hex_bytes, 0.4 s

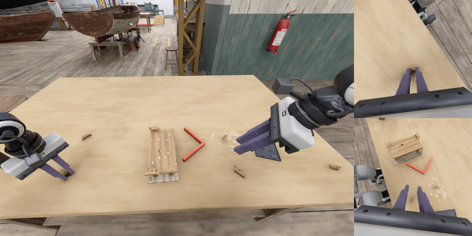R 198 329 229, -37 91 20, 47 0 88, 30. L -415 479 202, 0 100 0, -46 0 -89, 16. Base. Camera 1253, 0 68 73, 100 0 0

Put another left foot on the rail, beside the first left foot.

84280A74287899384BC628417D76FA80D8397F3EB4800800800
